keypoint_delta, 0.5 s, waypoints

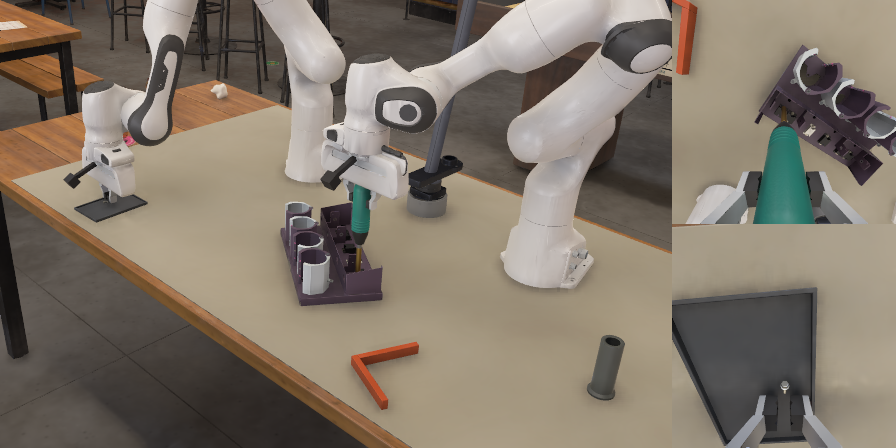R -532 868 1782, -1 100 0, -68 0 73, 10. L 77 675 1410, -1 100 -1, -72 0 70, 36. Camera 888, 2 46 89, 100 -4 0

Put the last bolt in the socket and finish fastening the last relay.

R500504500500499500500499500 L501504500506500493493500506
